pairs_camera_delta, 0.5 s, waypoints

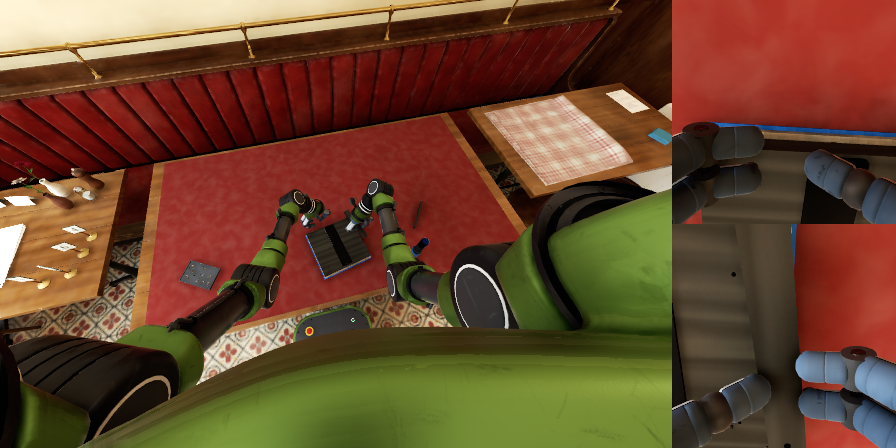R 100 13 992, 0 44 90, 84 -49 24, 13, tips 0 -16 129, 12 15 130, -12 15 131. L -88 -8 1023, 2 44 90, 91 -38 16, 22, tips 0 20 130, 12 -19 131, -12 -19 131. Base. Camera 1737, 0 -44 -90

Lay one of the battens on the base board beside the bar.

R: position x=-22 y=-2 z=-21 rotation rx=+15.1 ry=-17.0 rz=-9.3 grip=-13 thumb thumb_x=+0 thumb_y=+9 thumb_z=-5 index index_x=+0 index_y=-6 index_z=-3 middle middle_x=+0 middle_y=-7 middle_z=-4 | L: position x=-6 y=+6 z=-25 rotation rx=+14.4 ry=+2.8 rz=+18.1 grip=+10 thumb thumb_x=+0 thumb_y=+5 thumb_z=+0 index index_x=+0 index_y=-5 index_z=+0 middle middle_x=+0 middle_y=-5 middle_z=+0 | base forward=+0 left=+1 turn_left=+0.0
